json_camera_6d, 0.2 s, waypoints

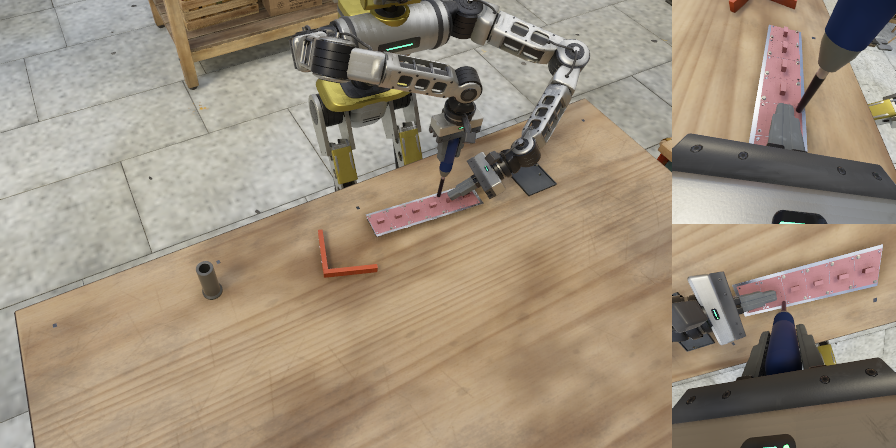R 276 -173 1310, 0 60 80, -94 28 -21, 32. L 309 -77 1408, -82 50 29, -27 -77 58, 0. Base. Camera 1876, 0 -60 -80
{"right": {"position": [0.276, -0.173, 1.310], "rotation": [0.349, 0.751, -0.560, -0.937, 0.277, -0.212], "gripper": 0.032}, "left": {"position": [0.309, -0.077, 1.408], "rotation": [-0.512, -0.395, -0.763, -0.268, -0.770, 0.579], "gripper": 0.000}, "base": [0.000, 0.000, 0.000]}

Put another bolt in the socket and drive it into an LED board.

{"right": {"position": [0.276, -0.178, 1.303], "rotation": [0.348, 0.751, -0.560, -0.937, 0.276, -0.212], "gripper": 0.000}, "left": {"position": [0.309, -0.076, 1.412], "rotation": [-0.517, -0.390, -0.762, -0.267, -0.773, 0.576], "gripper": 0.000}, "base": [0.000, 0.000, 0.000]}
